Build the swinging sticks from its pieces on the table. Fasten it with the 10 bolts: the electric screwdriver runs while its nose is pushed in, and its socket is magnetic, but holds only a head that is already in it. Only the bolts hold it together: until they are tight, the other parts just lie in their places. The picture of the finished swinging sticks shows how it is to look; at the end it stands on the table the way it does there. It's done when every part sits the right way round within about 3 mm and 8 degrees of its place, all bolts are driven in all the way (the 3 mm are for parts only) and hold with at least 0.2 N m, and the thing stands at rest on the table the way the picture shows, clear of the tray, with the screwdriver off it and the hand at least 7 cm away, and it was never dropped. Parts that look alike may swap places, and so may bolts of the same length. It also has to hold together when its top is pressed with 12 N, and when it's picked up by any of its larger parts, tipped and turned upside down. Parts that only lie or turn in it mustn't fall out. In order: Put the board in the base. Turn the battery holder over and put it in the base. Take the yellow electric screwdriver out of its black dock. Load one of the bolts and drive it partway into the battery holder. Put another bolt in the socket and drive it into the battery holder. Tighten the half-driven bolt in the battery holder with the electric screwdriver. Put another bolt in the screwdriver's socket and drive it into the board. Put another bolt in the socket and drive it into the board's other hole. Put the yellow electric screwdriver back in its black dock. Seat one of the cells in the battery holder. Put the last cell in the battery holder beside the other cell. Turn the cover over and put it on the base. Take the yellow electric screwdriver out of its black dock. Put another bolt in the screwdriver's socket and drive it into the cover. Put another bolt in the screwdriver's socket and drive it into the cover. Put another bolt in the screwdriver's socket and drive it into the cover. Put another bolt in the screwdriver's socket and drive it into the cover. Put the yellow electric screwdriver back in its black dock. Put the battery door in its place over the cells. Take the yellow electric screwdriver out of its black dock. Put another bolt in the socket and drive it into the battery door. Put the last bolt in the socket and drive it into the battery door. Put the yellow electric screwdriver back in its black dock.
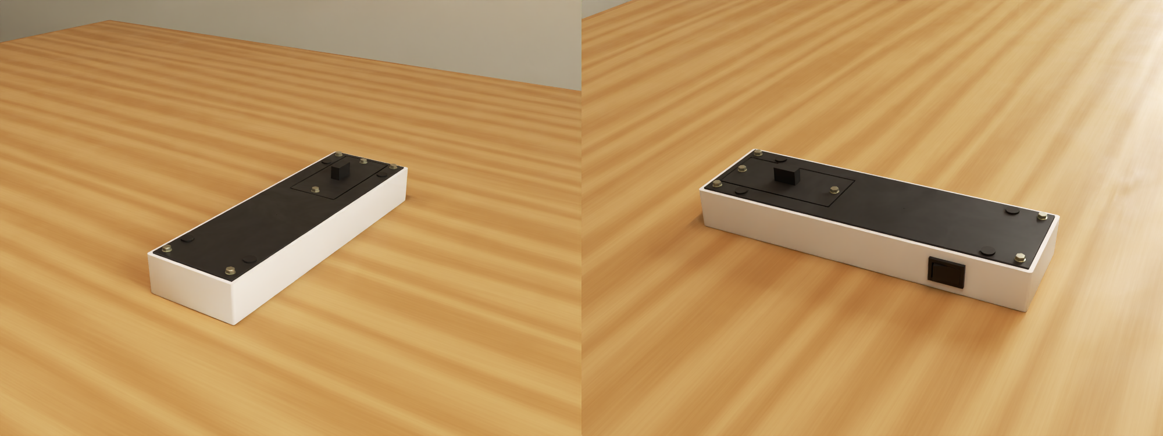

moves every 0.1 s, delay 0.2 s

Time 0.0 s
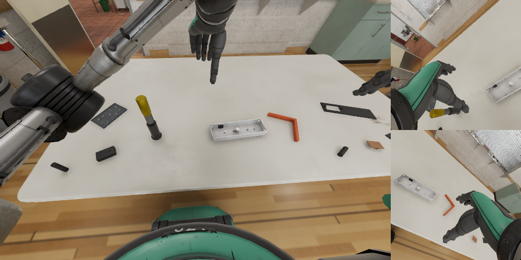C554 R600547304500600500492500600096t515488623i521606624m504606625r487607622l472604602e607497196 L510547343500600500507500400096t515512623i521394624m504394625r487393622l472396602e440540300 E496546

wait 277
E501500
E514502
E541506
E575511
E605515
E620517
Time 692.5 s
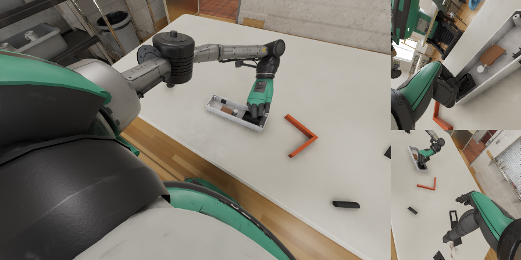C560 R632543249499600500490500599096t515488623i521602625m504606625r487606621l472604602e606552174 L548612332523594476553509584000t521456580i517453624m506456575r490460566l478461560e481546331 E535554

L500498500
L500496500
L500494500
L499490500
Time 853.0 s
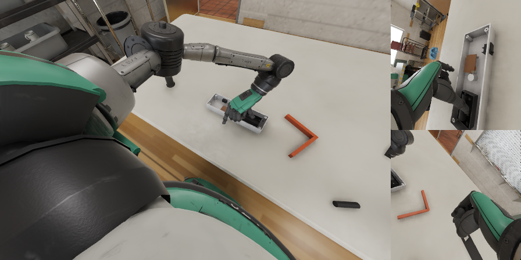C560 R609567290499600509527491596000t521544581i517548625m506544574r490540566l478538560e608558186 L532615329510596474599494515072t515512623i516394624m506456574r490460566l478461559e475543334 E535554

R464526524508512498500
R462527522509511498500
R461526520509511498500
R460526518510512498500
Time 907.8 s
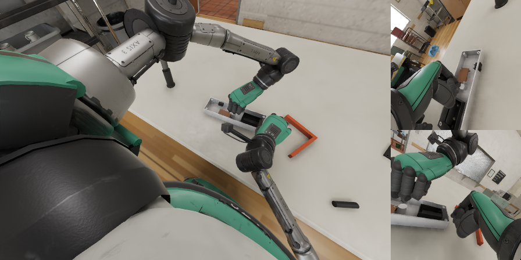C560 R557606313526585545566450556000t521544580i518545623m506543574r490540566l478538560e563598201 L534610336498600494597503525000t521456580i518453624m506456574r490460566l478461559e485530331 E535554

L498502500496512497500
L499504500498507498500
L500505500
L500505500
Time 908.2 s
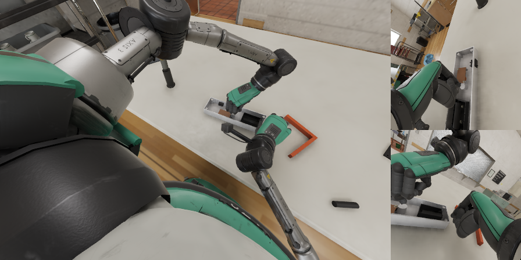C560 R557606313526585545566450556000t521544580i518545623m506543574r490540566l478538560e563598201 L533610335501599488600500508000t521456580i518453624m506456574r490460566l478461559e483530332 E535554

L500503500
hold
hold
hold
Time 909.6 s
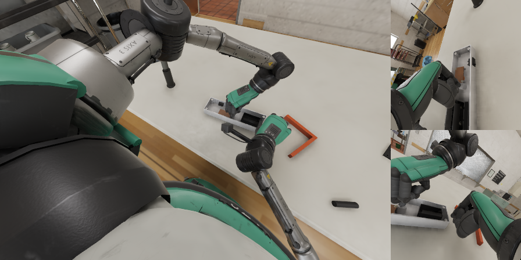C560 R557606313526585545566450556000t521544580i518545623m506543574r490540566l478538560e564598202 L533613336502599487600499504000t521456580i518453624m506456574r490460566l478461559e483531332 E535554

L501504499
Li499497501
hold
Li499497501
L501505499i499496501
hold
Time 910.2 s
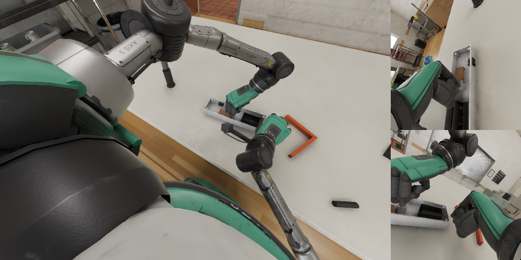C560 R557606313526585545566450556000t521544580i518545623m506543574r490540566l478538560e564598202 L533613336502599487600499504000t521456580i517453624m506456574r490460566l478461559e483531332 E535554

L500505499i499496501
hold
Li499495502
hold
Le496513501
hold
Li499497501
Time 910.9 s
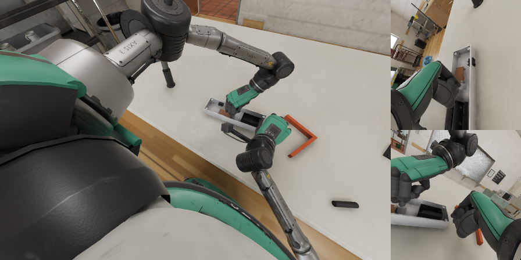C560 R557606313526585545566450556000t521544580i518545623m506543574r490540566l478538560e564598202 L533613336502599487600499504000t521456580i517453624m506456574r490460566l478461559e483531332 E535554

L500505499i499496501
L500504499
hold
L500504499i499494502
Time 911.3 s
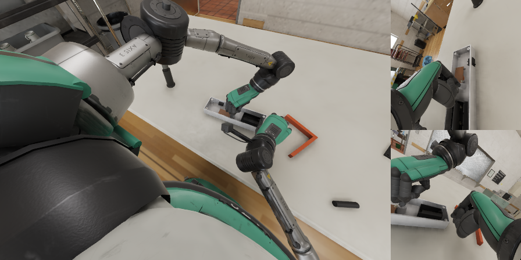C560 R557606313526585545566450556000t521544580i518545623m506543574r490540566l478538560e564598202 L533612336502599487600499504000t521456580i517452624m506456574r490460566l478461559e482533332 E535554

hold
L500505499
Li499495501
L499505499
Li499497501
Li498492502
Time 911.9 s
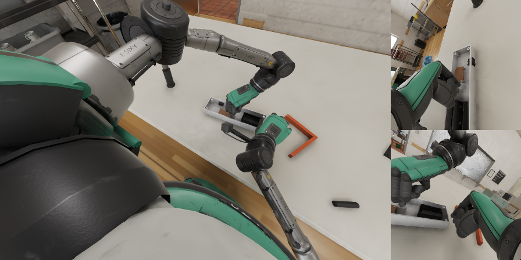C560 R557606313526585545566450556000t521544580i518545623m506543574r490540566l478538560e563598202 L533612336502599487600499504000t521456580i517452625m506456574r490460566l478461559e482533332 E535554

Li498492502
Li499496501
L499504499i499495501
hold
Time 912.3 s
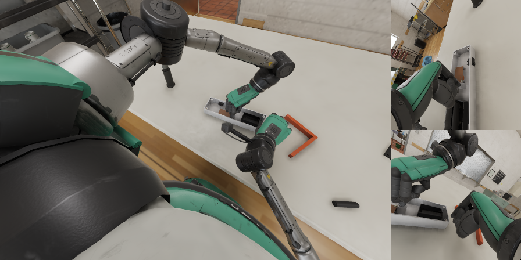C560 R557606313526585545566450556000t521544580i518545623m506543574r490540566l478538560e563598202 L533612336502599487600498504000t521456580i517453624m506456574r490460566l478461559e482533332 E535554

hold
L500505499
Li498493502
hold
hold
hold
hold
L499505499
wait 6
Li499495501
hold
hold
Li498493502
hold
hold
hold
hold
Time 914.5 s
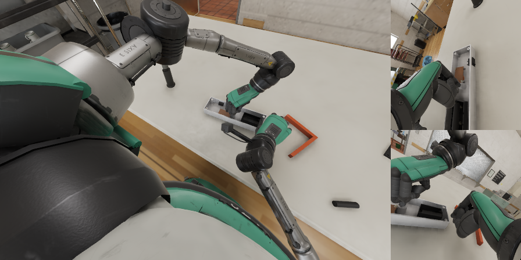C560 R557606313526585545566450556000t521544580i518545623m506543574r490540566l478538560e563598202 L533612336502599487600498504000t521456580i517452625m506456574r490460566l478461559e482533332 E535554

hold
Li499494501
hold
hold
Li499493502
Li498492502
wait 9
Li498492502
hold
hold
hold
Li498491502
hold
hold
Li498490502
hold
R499500503500498499500 Li498489502
R499500505500495499500
R498499510500491498500 Li498488502
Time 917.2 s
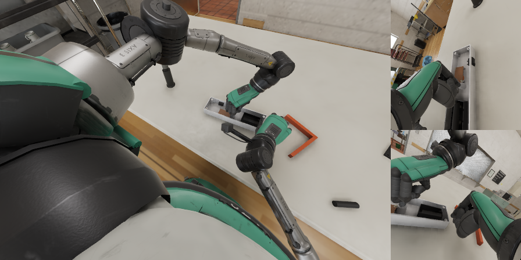C560 R557606313526585545566450556000t521544580i518545623m506543574r490540566l478538560e563598202 L533612336502599487600498504000t521456580i517452625m506456574r490460566l478461559e482533332 E535554

R497498514501487498500
R495499517501484497500
R495500518501483496500 Li498488502
R495503517501483496500 Li498487502
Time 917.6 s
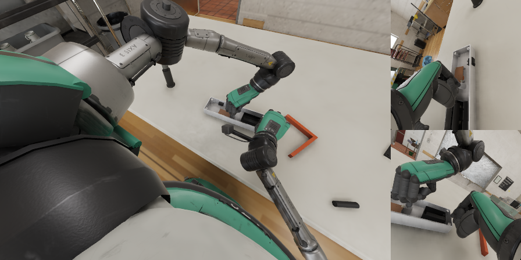C560 R556605318522584549556448565000t521544580i518545623m506543574r490540566l478538560e567597202 L533612336502599487600498504000t521456580i517452625m506456574r490460566l478461559e482533332 E535554

R497506516501484497500e521492505
R498508513501488498500
R498509509501492499500
R498508505500495500500 Li498487502
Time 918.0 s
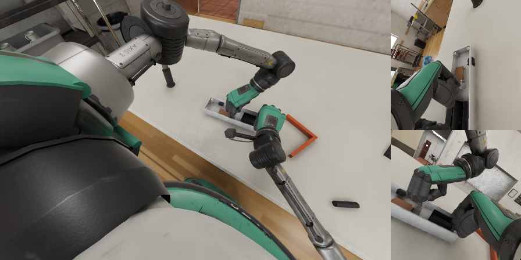C560 R554607325515583554537445575000t521544580i518545623m506543574r490540566l478538560e574595204 L533612336502599487600498504000t521456580i517451625m506456574r490460566l478461559e482533332 E535554

R499506502500498500500 Li498487502
hold
Li498486502
hold
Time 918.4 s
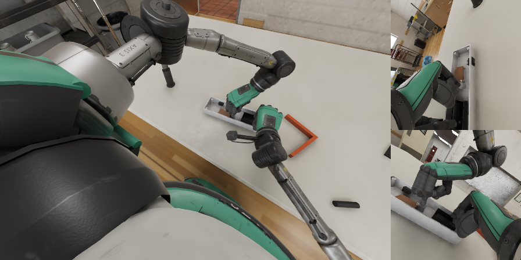C560 R553609326512583555533444576000t521544580i518545623m506543574r490540566l478538560e577594204 L533612336502599487600498504000t521456580i517451625m506456574r490460566l478461559e482533332 E535554

hold
hold
hold
hold
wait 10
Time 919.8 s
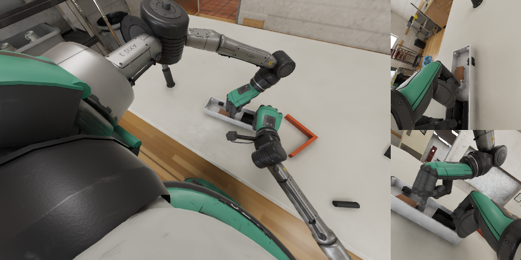C560 R553609326512582555533444576000t521544580i518545623m506543574r490540566l478538560e577594204 L533612336502599487600498504000t521456580i517451625m506456574r490460566l478461559e482533332 E535554

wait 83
R500502500
R500503500
R499504500
R499503500
R499503500
R500502499
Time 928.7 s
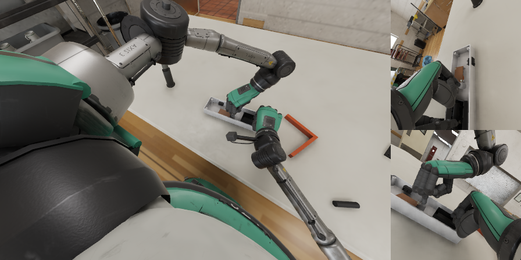C560 R553610326512582555533444576000t521544580i518545623m506543574r490540566l478538560e576594204 L533612336502599487600498504000t521456580i517451625m506456574r490460566l478461559e482533332 E535554

R499501499
R499501499
R499501499
hold
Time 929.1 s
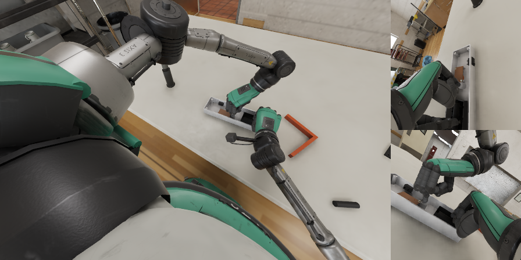C560 R553611326512582555533444576000t521544580i518545623m506543574r490540566l478538560e576594203 L533612336502599487600498504000t521456580i517451625m506456574r490460566l478461559e482533332 E535554

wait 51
R499500500
R499501499
hold
R500501499
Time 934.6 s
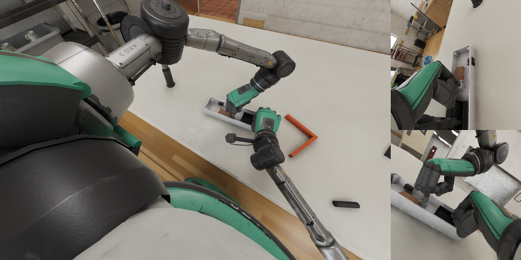C560 R553612325512582555533444576000t521544580i518545623m506543574r490540566l478538560e576594203 L533612336502599487600498504000t521456580i517451625m506456574r490460566l478461559e482533332 E535554

hold
Ri499501501
R499501500
Ri499503501
Ri499503501
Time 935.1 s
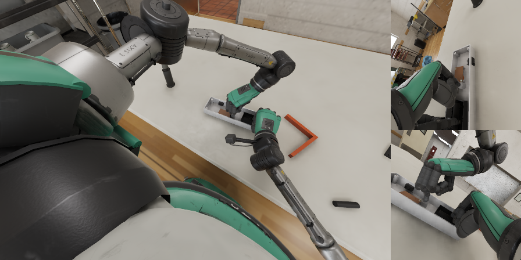C560 R552612325512582555533444576000t521544580i518545624m506543574r490540566l478538560e576594203 L533612336502599487600498504000t521456580i517451625m506456574r490460566l478461559e482533332 E535554

hold
hold
Ri500499500
hold
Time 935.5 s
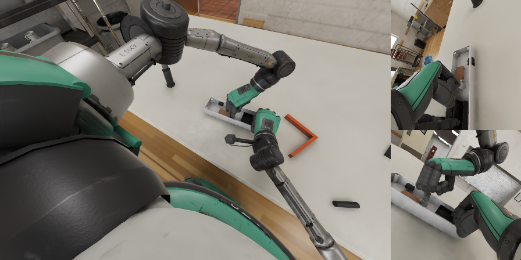C560 R552612325512582555533444576000t521544580i517549625m506543574r490540566l478538560e576594203 L533612336502599487600498504000t521456580i517451625m506456574r490460566l478461559e482533332 E535554

Ri500499500
Ri500499500
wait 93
R499500499
hold
R499500498
hold
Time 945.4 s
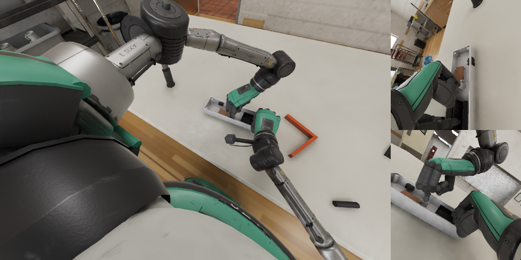C560 R552612325512582555533444576000t521544580i517548625m506543574r490540566l478538560e576594202 L533612336502599487600498504000t521456580i517451625m506456574r490460566l478461559e482533332 E535554

R499499499
hold
hold
hold
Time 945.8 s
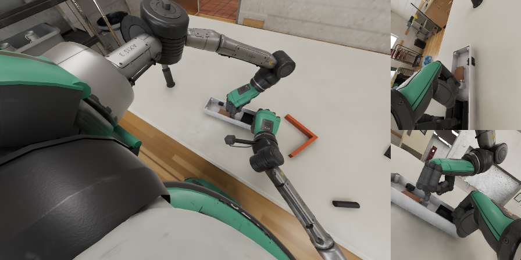C560 R552612324512582555533444576000t521544580i517549625m506543574r490540566l478538560e576594202 L533612336502599487600498504000t521456580i517451625m506456574r490460566l478461559e482533332 E535554

Ri500498499
hold
Ri500497499
Ri500501500
Ri500499500
hold
Ri500499500
Ri500498499
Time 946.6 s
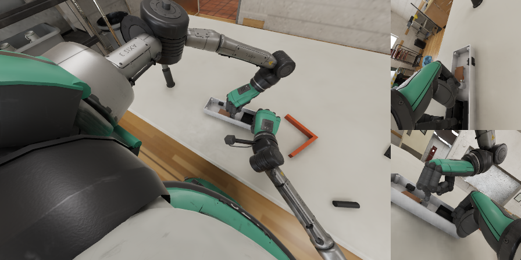C560 R552612324512582555533444576000t521544580i517549625m506543574r490540566l478538560e576594202 L533612336502599487600498504000t521456580i517451625m506456574r490460566l478461559e482533332 E535554

R500501500
hold
Ri501497499
Ri500498499
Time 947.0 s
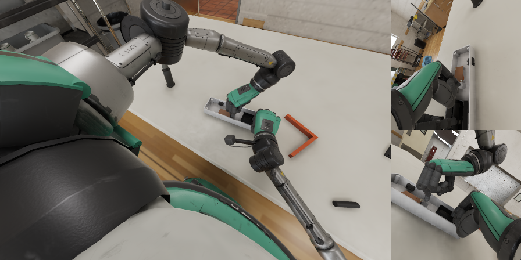C560 R552612324512582555533444576000t521544580i517548624m506543574r490540566l478538560e576594202 L533612336502599487600498504000t521456580i517451625m506456574r490460566l478461559e482533332 E535554

hold
Ri500498499
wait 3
Ri501496499
Ri501495498
Ri501494498
Ri501493497
hold
